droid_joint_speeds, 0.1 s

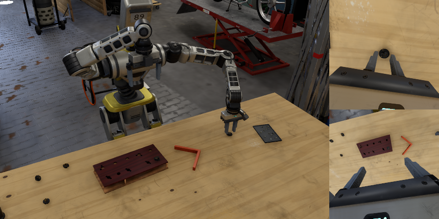R joints 123 28 -80 86 -60 115 -112, 388 -111 1208, 0 0 -100, 1 100 0, 110. L joints 63 68 -80 99 -102 76 22, 414 367 796, 0 0 -100, -16 -99 0, 34. Torso joints 380. Base. Camera 1393 -589 1794, -73 41 -55, 49 87 0

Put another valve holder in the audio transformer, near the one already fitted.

[0.00, 0.00, 0.00, 0.00, 0.00, 0.00, 0.00, 0.00, -0.06, -0.03, -0.02, -0.05, -0.04, -0.08, 0.00, 0.69, 0.000, 0.000, 0.000, 0.00]
